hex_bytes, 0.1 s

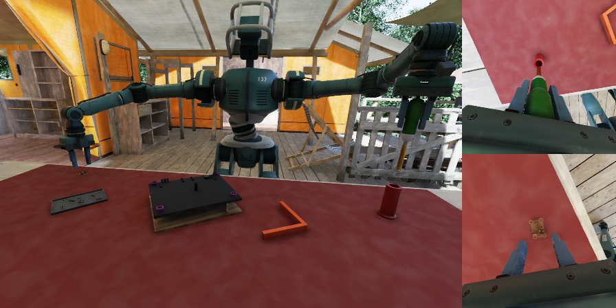R -632 320 857, 0 100 -1, 45 1 89, 44. L 488 85 573, 0 100 1, -85 0 53, 34. Base. Camera 370, 1 30 95, 100 -2 0

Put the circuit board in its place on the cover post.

8007FC80E80080080099E800800800800800800FFE800800800
